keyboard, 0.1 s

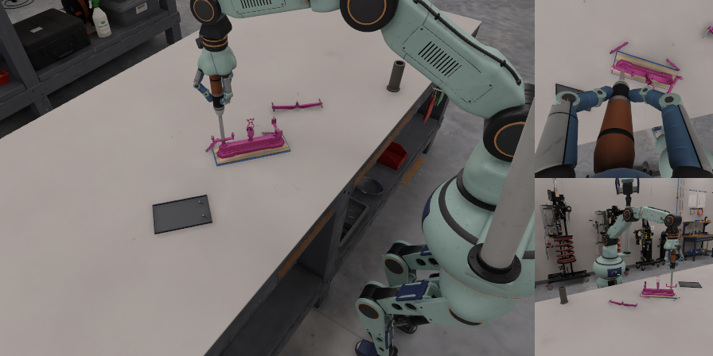R -128 625 887, -2 100 2, 100 2 5, 22, tips 0 -25 144, 14 7 142, -14 7 142. Base. Camera 836, 0 73 69, 100 1 0

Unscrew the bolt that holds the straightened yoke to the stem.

> x15
